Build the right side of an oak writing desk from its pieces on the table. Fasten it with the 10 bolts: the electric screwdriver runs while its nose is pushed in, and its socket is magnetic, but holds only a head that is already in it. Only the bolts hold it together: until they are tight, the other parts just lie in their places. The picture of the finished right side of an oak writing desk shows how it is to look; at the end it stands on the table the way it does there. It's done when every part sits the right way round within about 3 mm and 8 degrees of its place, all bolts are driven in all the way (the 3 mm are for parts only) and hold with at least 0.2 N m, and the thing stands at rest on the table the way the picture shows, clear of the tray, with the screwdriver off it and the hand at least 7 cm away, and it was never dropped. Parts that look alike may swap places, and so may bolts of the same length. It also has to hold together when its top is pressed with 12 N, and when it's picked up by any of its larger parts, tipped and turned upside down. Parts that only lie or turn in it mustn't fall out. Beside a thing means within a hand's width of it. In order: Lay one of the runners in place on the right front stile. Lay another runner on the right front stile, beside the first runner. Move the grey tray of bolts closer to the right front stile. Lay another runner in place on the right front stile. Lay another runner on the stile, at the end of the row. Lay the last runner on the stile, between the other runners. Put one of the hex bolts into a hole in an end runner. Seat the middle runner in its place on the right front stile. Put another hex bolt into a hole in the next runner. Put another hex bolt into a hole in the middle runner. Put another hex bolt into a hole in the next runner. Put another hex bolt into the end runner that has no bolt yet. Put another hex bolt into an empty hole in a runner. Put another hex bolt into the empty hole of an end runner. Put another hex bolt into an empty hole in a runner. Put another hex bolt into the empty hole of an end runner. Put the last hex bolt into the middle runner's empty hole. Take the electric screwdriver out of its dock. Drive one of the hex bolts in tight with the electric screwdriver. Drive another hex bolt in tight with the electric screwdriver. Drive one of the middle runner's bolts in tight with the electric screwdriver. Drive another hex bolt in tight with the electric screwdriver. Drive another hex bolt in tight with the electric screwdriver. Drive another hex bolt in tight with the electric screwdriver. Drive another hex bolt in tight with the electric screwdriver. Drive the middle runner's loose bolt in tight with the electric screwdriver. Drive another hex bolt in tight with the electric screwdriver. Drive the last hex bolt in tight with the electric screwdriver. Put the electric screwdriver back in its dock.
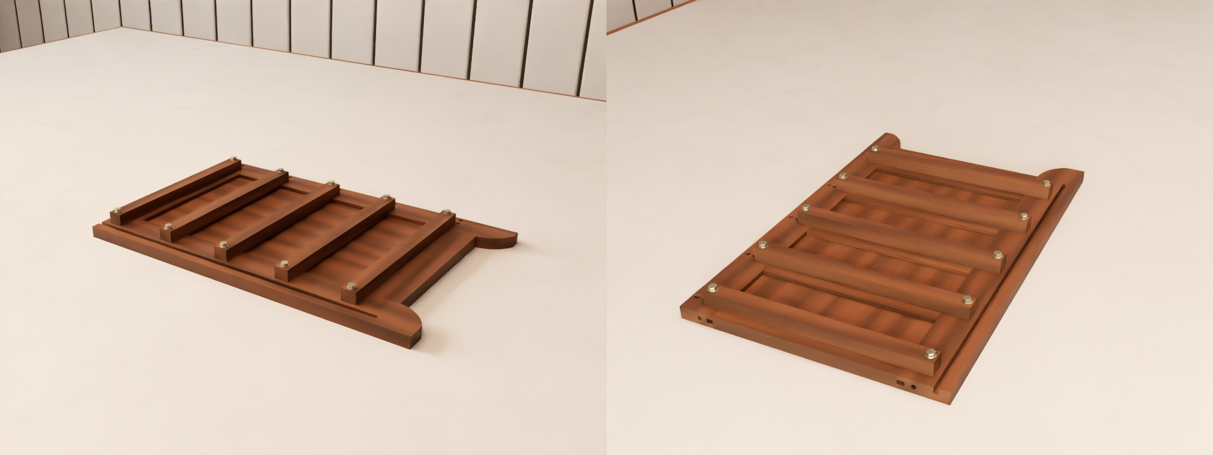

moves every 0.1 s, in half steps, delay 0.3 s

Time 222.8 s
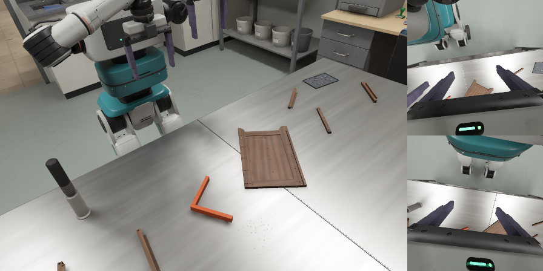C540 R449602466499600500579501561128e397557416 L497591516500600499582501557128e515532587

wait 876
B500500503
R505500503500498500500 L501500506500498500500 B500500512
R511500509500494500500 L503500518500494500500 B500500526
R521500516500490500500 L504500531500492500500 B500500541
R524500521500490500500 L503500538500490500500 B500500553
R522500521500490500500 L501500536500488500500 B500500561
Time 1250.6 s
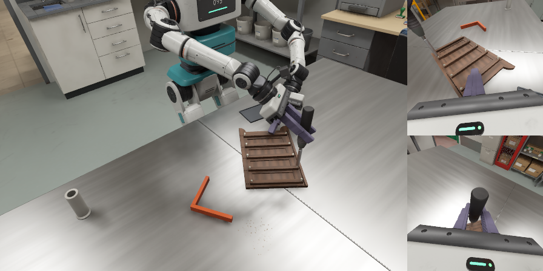C540 R569635406571564469461498408031e463574466 L550668450452557434420502559000e594615568

hold
hold
hold
hold
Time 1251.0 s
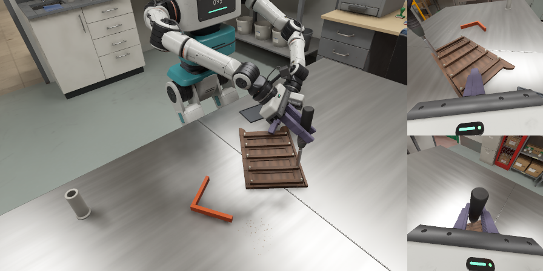C540 R569635406571564469461498408031e463574466 L550668450452557434420502559000e594615568

hold
hold
hold
hold
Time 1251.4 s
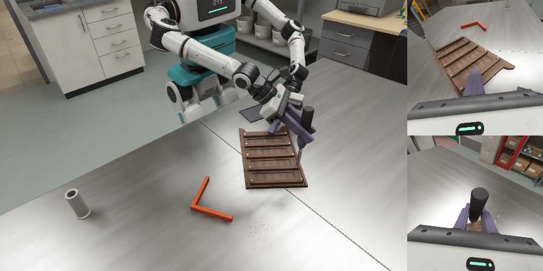C540 R569635406571564469461498408031e463574466 L550668450452557434420502559000e594615568

hold
hold
hold
hold
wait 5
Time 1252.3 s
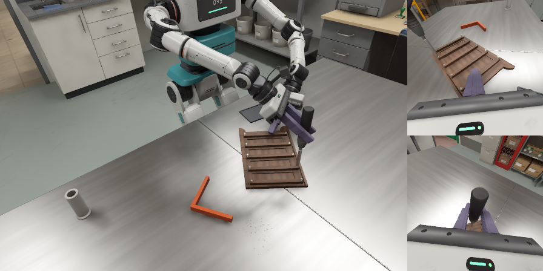C540 R569635406571564469461498408031e463574466 L550668450452557434420502559000e594615568

hold
hold
hold
hold
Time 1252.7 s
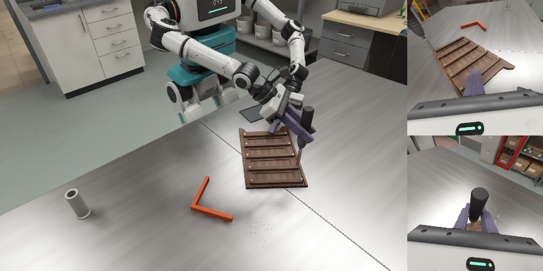C540 R569635406571564469461498408031e463574466 L550668450452557434420502559000e594615568

hold
hold
hold
hold
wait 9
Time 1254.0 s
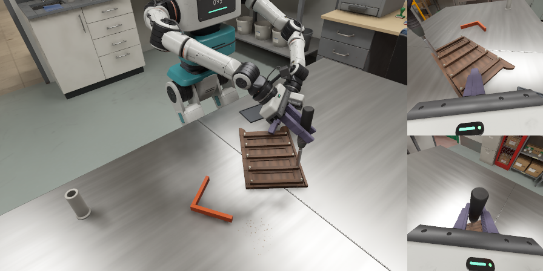C540 R569635406571564469461498408031e463574466 L550668450452557434420502559000e594615568

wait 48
R501506498
R500508500
R499510502
R500510500
R500512500
R500514500
R500514500
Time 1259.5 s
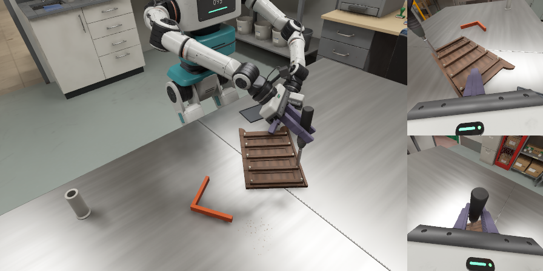C540 R569635406571563469461498408031e463574466 L550668450452558434420502559000e594615568

hold
R498514499
R500508500
R501508498
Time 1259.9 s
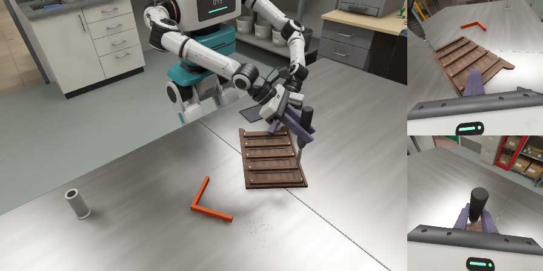C540 R569636406571563469461498408031e462574466 L550668450452558434420502559000e594615568

R501506498
R501504498
hold
hold
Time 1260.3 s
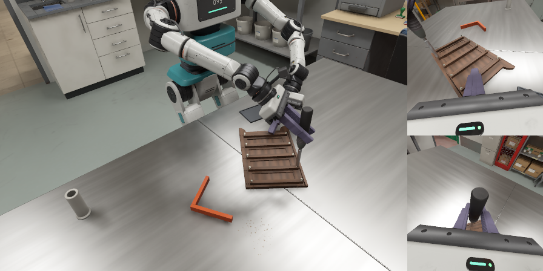C540 R569636407571563469461498408031e462574466 L550668450452558434420502560000e594615568

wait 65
R501510498
R499514497
R498516499
R498516499
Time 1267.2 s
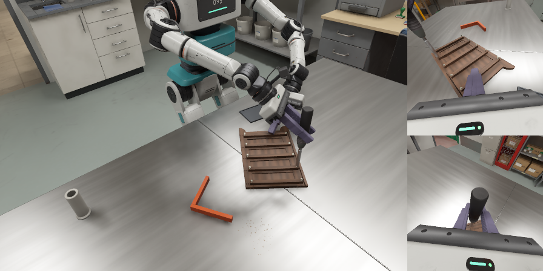C540 R569636406571563469461498408031e463574466 L550668450452558434420502560000e594615568

R500518500
hold
hold
hold
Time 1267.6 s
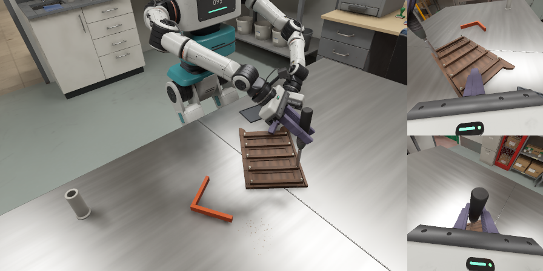C540 R569637406571563469461498408031e462574466 L550668450452558434420502559000e594615568

hold
R501516498
hold
R500516500
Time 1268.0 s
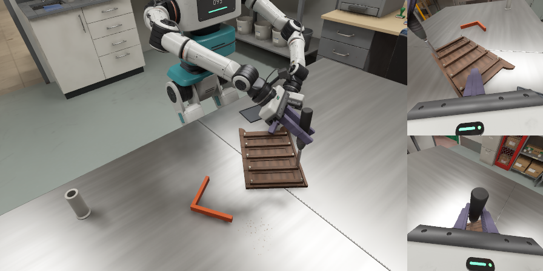C540 R569637407571563469461498408031e462574466 L550668450452558434420502559000e594615568

hold
R500516500
hold
hold
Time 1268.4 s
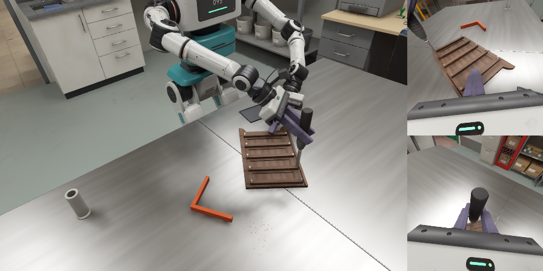C540 R569637407571563469461498408031e463575466 L550668450452558434420502559000e594615568

hold
R500516500
hold
R501516498
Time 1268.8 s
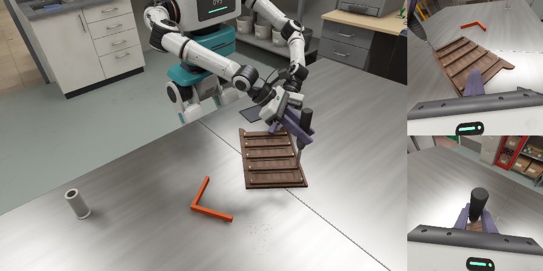C540 R569637407571563469461498408031e463575466 L550668450452558434420502559000e594615568

hold
hold
hold
R498516499
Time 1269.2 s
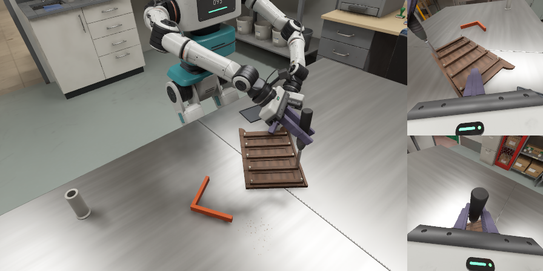C540 R569637406571563469461498408031e463575466 L550668450452558434420502559000e594615568

hold
hold
R501516498
hold
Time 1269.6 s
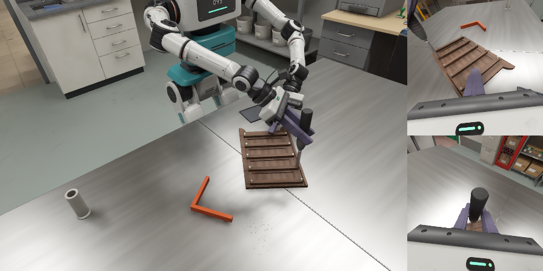C540 R569638406571563469461498408031e463575466 L550668450452558434420502560000e594615568

R500516500
hold
hold
hold
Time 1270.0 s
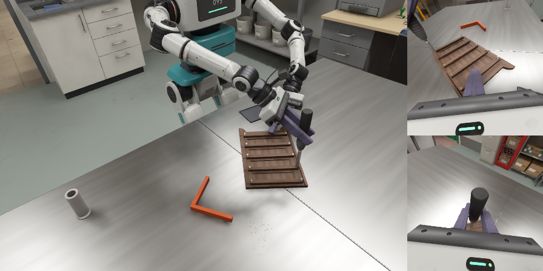C540 R569638406571563469461498408031e463575466 L550668450452558434420502560000e594615568

R498516499
hold
R500518500
hold
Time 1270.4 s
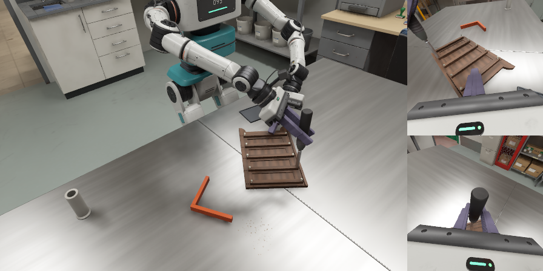C540 R569638407571563469461498408031e462575466 L550668450452558434420502560000e594615568

hold
hold
hold
hold
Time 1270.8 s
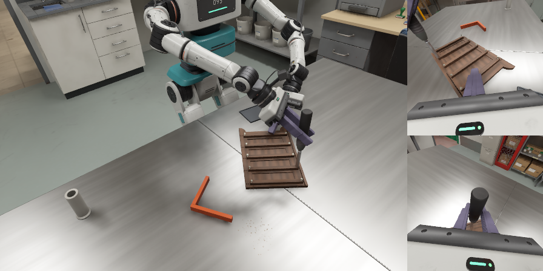C540 R569638407571563469461498408031e463575466 L550668450452558434420502560000e594615568

hold
hold
hold
hold
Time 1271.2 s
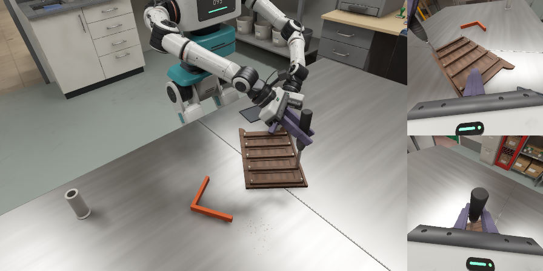C540 R569638407571563469461498408031e463575466 L550668450452558434420502560000e594615568

R499516497
hold
hold
hold
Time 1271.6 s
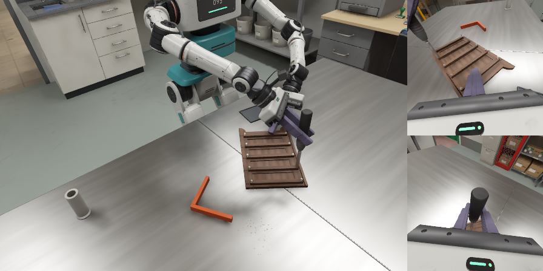C540 R569638407571563469461498408031e463575466 L550668450452558434420502560000e594615568

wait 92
R500514500
R500500500
R500484500
R501474498e502474501
R500460496502502501500
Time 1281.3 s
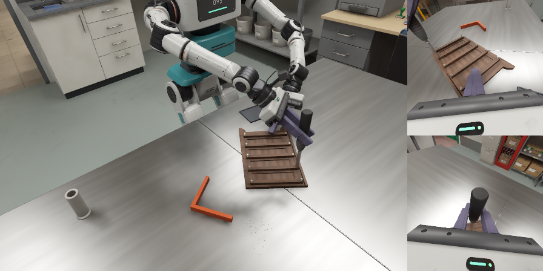C540 R569638407571563469461498408031e463575466 L550668450452558434420502560000e594615568

R500458477502514501500
R500478455500526500500
R498488438498532499500
R497494437500534500500e547502515
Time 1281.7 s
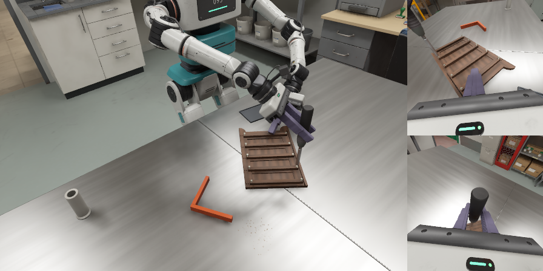C540 R569632406570564468460498409031e464569467 L550668450452558434420502560000e593615568

R496504446500530500500
R496516460499524502500e533520511
R498516477498514499500
R498516492498506499500
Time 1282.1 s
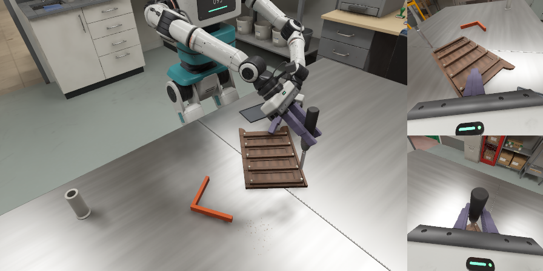C540 R568630394560564453439498421031e473569470 L550668450452557434420502560000e594615568

hold
R503504499
hold
hold
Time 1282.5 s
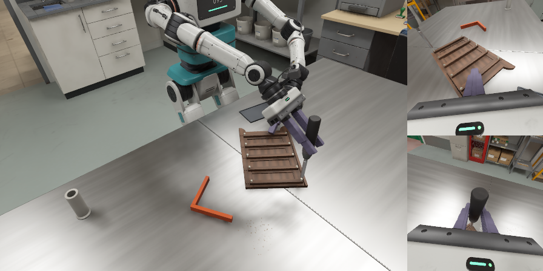C540 R568633390556564447432498426031e475571470 L550668450452558434420502560000e593615568

hold
hold
hold
hold
